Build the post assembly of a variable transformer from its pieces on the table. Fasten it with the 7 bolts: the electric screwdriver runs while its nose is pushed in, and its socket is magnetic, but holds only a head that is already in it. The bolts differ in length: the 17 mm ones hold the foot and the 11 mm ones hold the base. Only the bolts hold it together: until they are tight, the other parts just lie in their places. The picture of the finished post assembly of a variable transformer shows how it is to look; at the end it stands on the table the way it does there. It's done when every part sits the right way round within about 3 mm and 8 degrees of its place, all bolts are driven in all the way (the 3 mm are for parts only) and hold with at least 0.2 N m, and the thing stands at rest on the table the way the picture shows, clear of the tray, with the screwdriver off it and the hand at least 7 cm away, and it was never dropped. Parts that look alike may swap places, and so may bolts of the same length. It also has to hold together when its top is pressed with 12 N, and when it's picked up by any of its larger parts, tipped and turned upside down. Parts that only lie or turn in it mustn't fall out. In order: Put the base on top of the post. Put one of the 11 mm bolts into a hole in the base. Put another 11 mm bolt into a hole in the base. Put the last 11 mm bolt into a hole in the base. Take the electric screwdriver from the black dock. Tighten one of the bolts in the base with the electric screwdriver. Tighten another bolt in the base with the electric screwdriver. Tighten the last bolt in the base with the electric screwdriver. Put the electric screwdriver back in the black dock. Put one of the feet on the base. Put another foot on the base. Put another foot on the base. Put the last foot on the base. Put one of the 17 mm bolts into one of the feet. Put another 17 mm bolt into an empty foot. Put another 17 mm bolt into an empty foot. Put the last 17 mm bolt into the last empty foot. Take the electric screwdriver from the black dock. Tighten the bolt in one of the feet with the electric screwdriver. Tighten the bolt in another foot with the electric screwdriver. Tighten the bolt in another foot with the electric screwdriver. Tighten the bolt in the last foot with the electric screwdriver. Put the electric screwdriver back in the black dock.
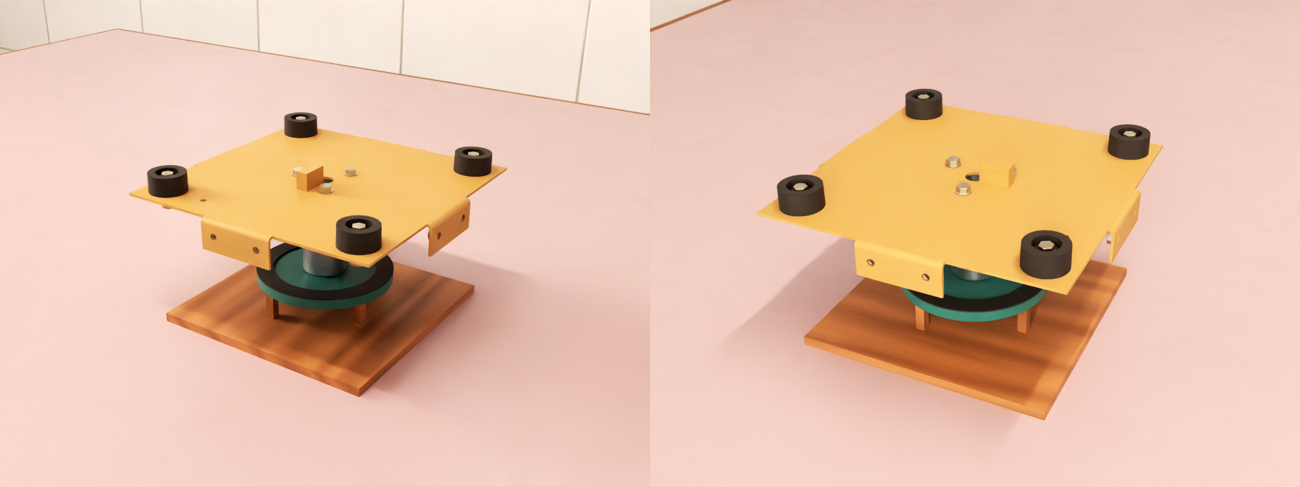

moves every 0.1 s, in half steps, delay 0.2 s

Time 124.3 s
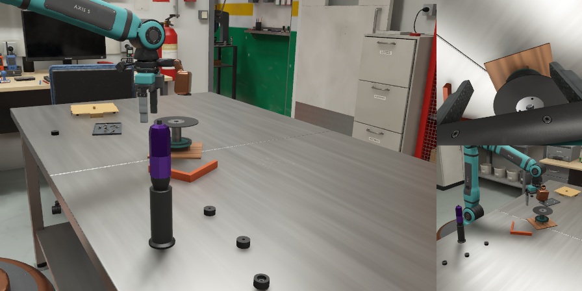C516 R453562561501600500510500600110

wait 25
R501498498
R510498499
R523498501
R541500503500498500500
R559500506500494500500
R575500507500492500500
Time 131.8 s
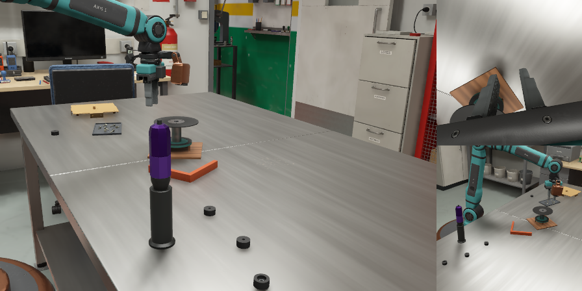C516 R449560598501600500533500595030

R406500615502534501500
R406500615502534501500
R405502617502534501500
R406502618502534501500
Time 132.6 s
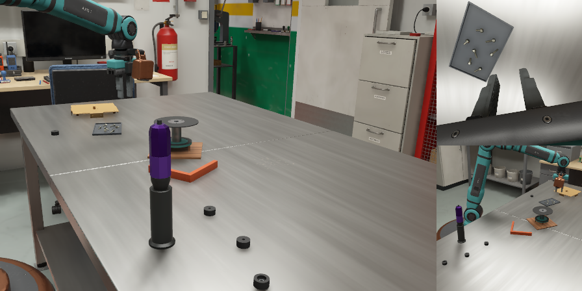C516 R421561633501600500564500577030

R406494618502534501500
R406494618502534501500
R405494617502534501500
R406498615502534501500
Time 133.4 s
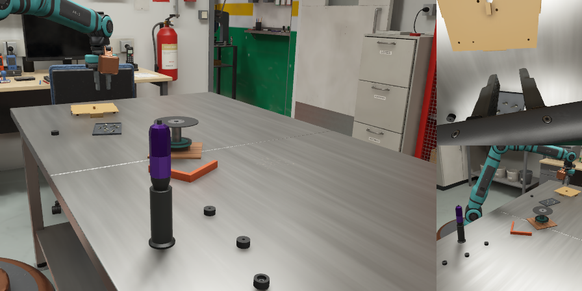C516 R393561669501600500587499549030

R441514569502518501500
R458524551
R472528534
R483524518
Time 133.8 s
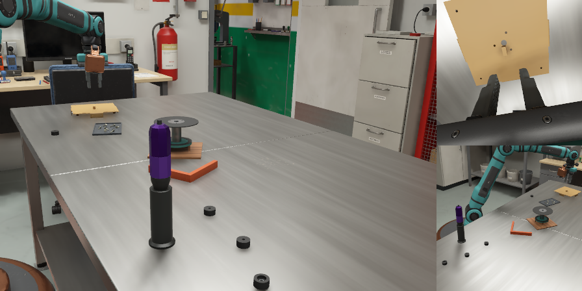C516 R382562683501600500593500537030

R493514507
hold
hold
hold
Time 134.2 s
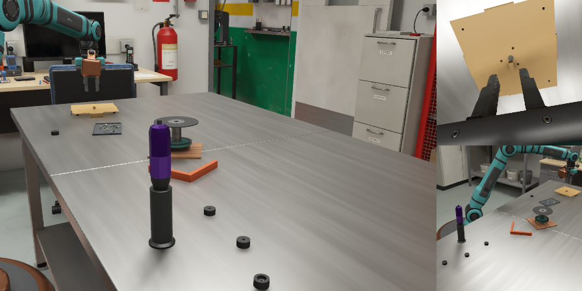C516 R378566688500600500594500535030

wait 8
R499498497500502500500
hold
hold
R499496497500500500500
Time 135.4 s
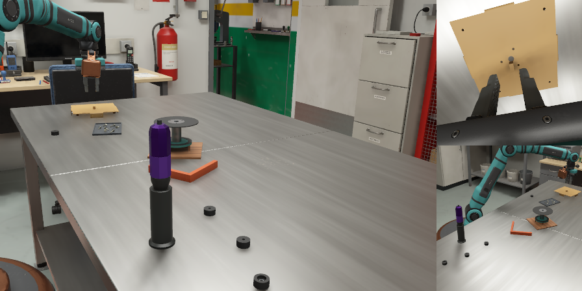C516 R378567688500600500594500535030

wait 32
R499498497
R499506497
R502520494
R504538491
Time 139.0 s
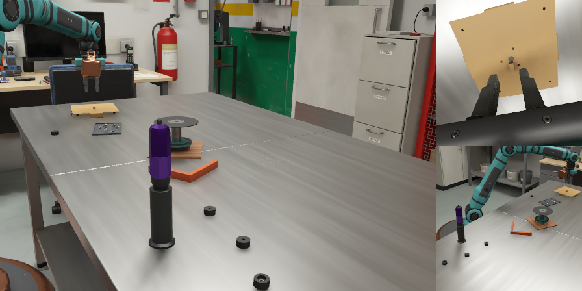C516 R378567688500600500594500534030

R507554486
R507558486
R506556484500500500494
R503546488
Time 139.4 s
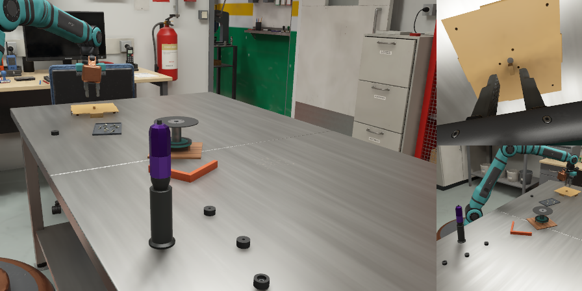C516 R379573687500600500594500534030

R501536491
R501528496
R502524497
R501518498
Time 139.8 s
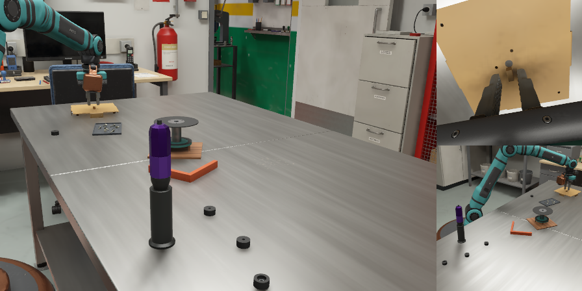C516 R379580685500600500594500534024

hold
hold
R499498497
hold
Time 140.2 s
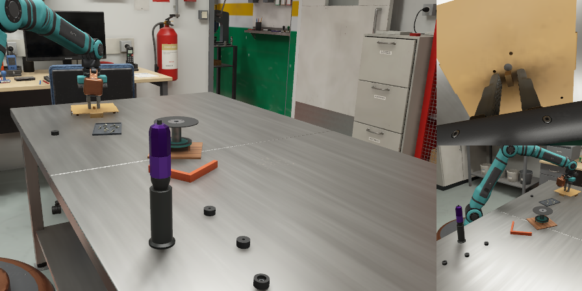C516 R380583685500600500594500534024

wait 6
R499496497500500500476
hold
hold
hold
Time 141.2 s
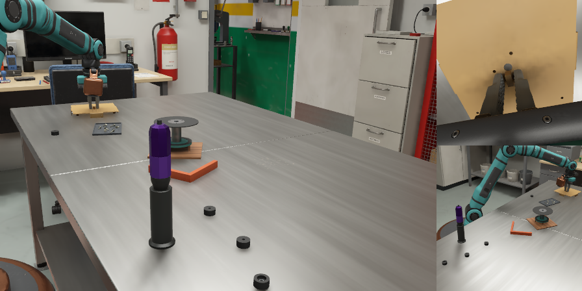C516 R380583685500600500594500534007

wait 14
R498492499
R498480499
R500466500
R502452497500498500500
R507436490502494501500
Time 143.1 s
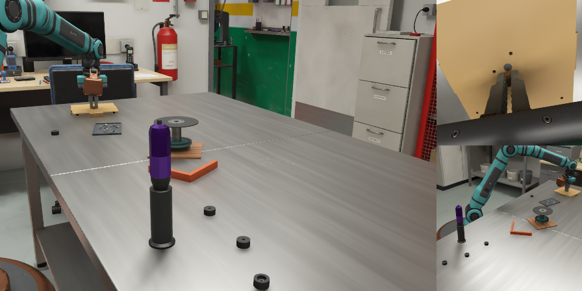C516 R380583685500600499594500534008

R515422481502486501500
R528416466503478499500
R546420442503470499500
R563434417501468498500
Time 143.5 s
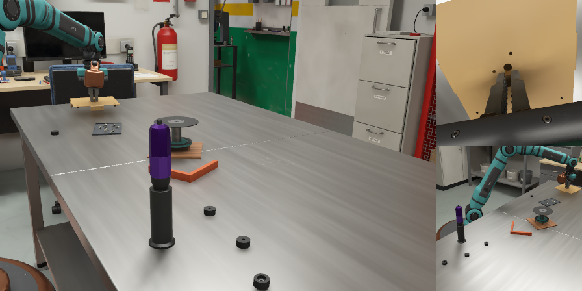C516 R381574684500600499593501538008

R579450397500468500500
R587460385500470500500
R590468380500470500500
R590472380500470500500
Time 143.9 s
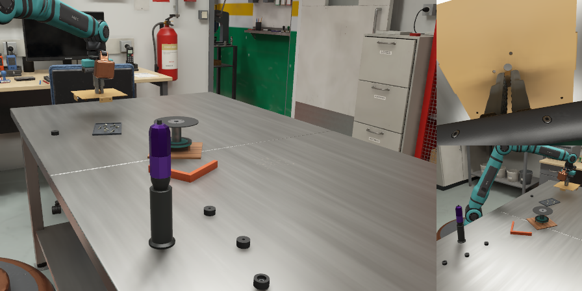C516 R391565672500600500585500553008

R590478380501470498500
R591482378501472498500
R591484378501472498500
R593482379500472500500
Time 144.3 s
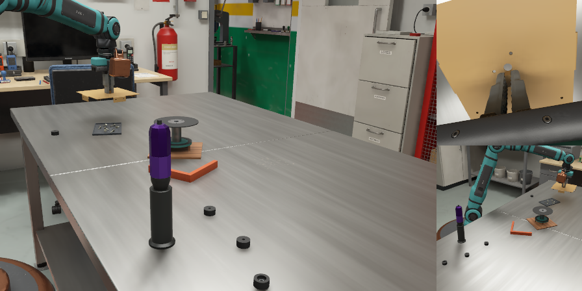C516 R404562655500600500575500566008

R594480382500470500500
R593482384500470500500
R593482384500470500500
R593484384501472498500
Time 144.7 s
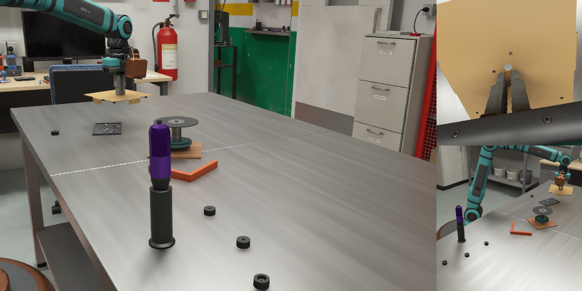C516 R419560637500600500564500577008

R593480384499472497500
R593480384499472497500
R591478383498472499500
R591480383500472500500
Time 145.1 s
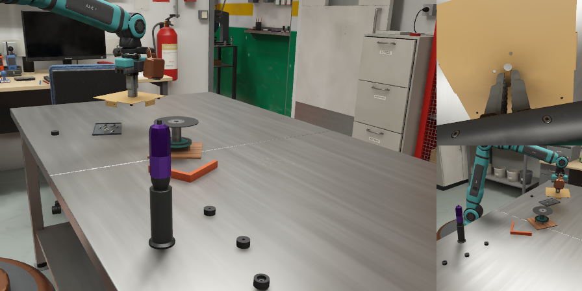C516 R433558620500600500552500586008

R591480383500470500500
R591480383500470500500
R589480382500470500500
R586484382500472500500
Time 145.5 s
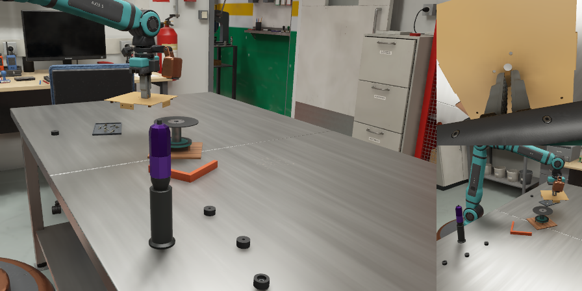C516 R446556603500600500538500593008

R586486382500472500500
R585488384500472500500
R582488389500472500500
R575494399501474498500
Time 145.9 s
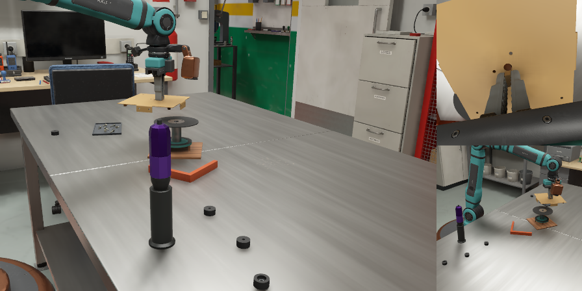C516 R460554585500600500523500597008

R565504414499478497500
R553520432499480497500
R541536450498482499500
R528544466500486500500
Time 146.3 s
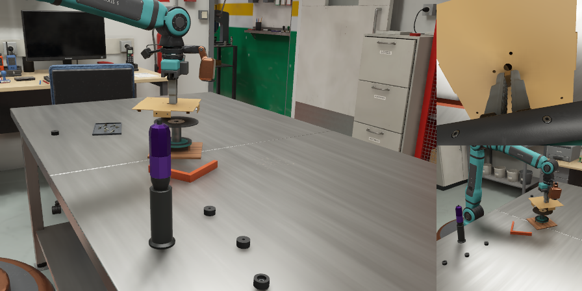C516 R471554570500600501510499600008

R517544478
R509534487500494500500
hold
hold
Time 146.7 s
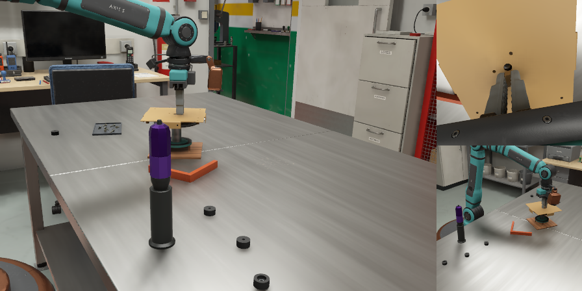C516 R476561565501600500502500600008

hold
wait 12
R498498499
R498502499499502502500
R499506497
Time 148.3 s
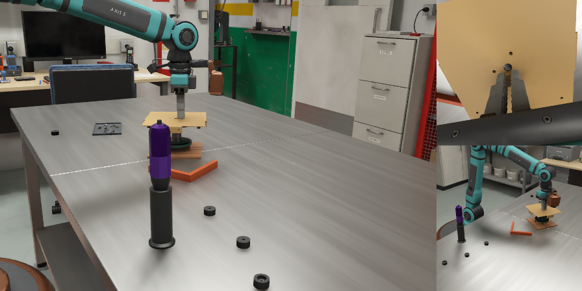C516 R476563564501600500501500600008

R499506497
R499506497
hold
R498502499
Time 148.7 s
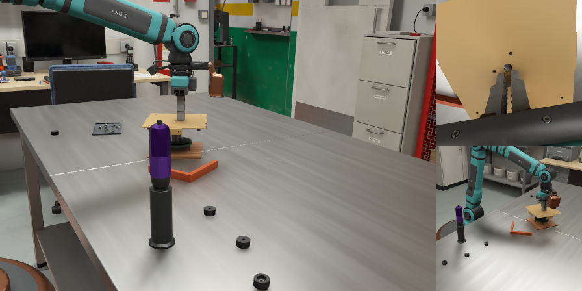C516 R476565564500600500502500600008

R498494499
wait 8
R500492500
hold
R500494500
hold
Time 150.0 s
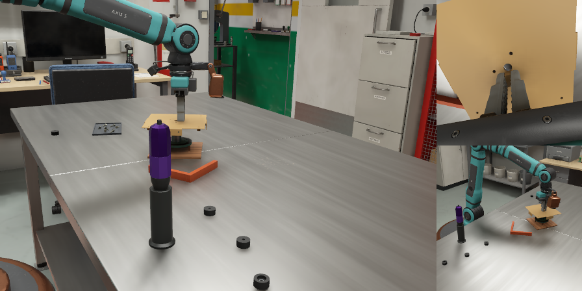C516 R476565564500600500502500600008

hold
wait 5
R498498499501500498514
hold
hold
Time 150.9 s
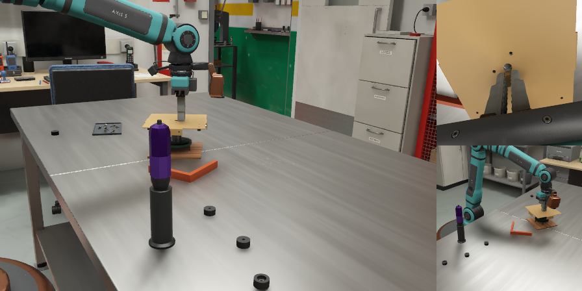C516 R476565564500600500502500600008

hold
hold
hold
hold
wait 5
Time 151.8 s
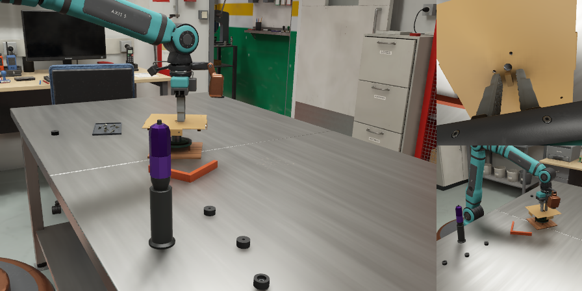C516 R476565564501600500502500600022

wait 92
R498488499
R498476499
R494464501
R491454506499500502540
R475454519501500503540
R457458536499500504540
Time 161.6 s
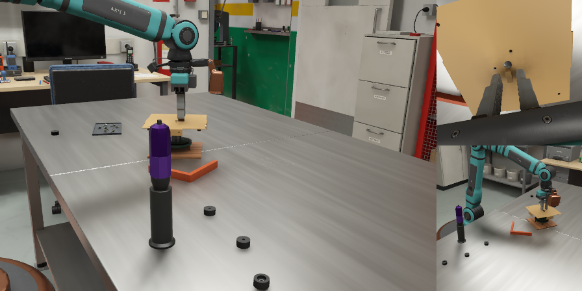C516 R476562564501600500502500600022

R433472556501500506540
R413486572500500507540
R399500582502500508524
R390506588501500510500
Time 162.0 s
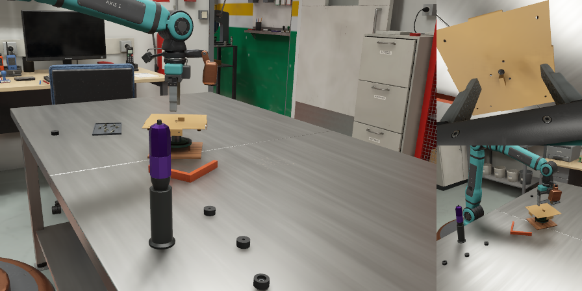C516 R470556570499600500502500600097

R385508592501500510500
R383510595501500510500
R380510595501500510500
R380506595501500510500
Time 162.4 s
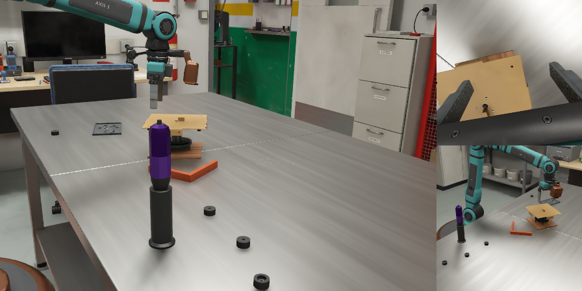C516 R454557583494600500502500600110

R381504594502500511500
R381504594502500511500
R381504594502500511500
R383504595501500510500
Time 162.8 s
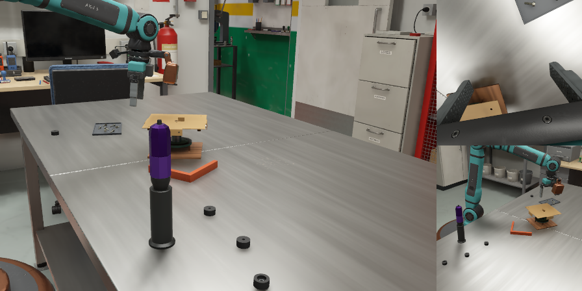C516 R436558598490599500502500600110

R384504593501500510500
R386506590501500510500
R398512581502500511500
R412518571
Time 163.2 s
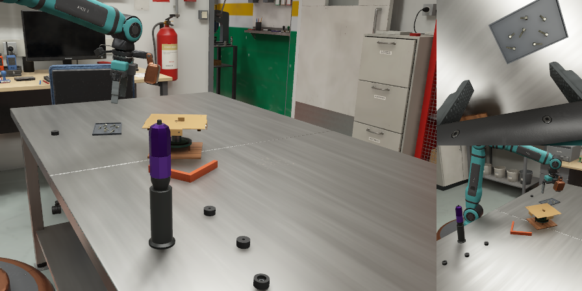C516 R419559612485599500502501600110

R432530555
R445542542501500506500
R462548528
R477544516
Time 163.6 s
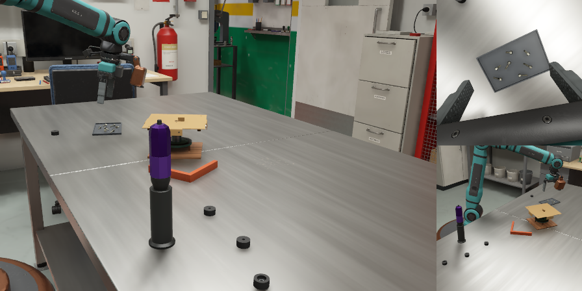C516 R406563623481598500502500600110

R488532507
hold
hold
hold
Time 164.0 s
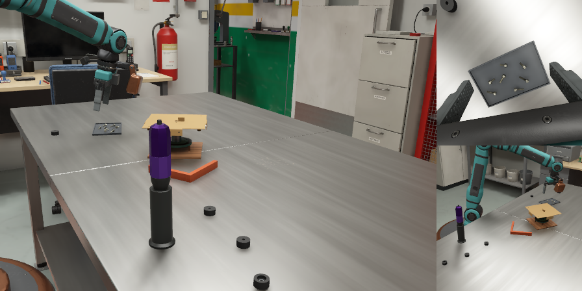C516 R402569626480598500502500600110

hold
R498498499
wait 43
R499496497500500500460
R499490497500502500460
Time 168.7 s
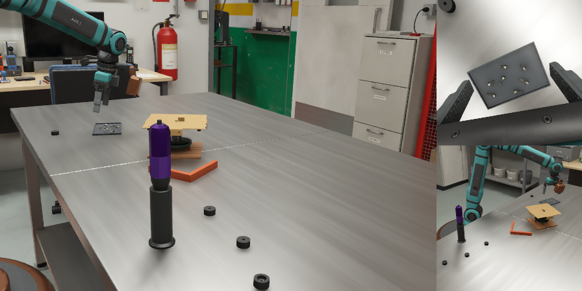C516 R402570626480598500502500600110

R499478497500504500460
R499466497500510500460
R499458497500518500460
R501462496500528500477
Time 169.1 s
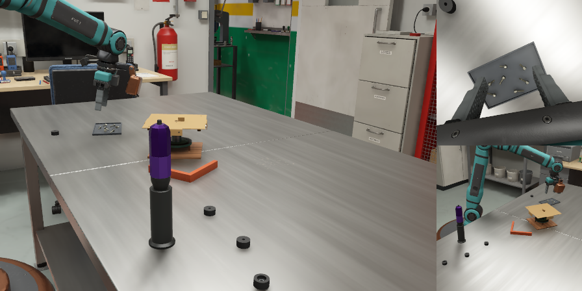C516 R402569626480598500502500600057

R499474494500536500500
R498486496502542501500
R497498498500546500500
R497504498500550500500
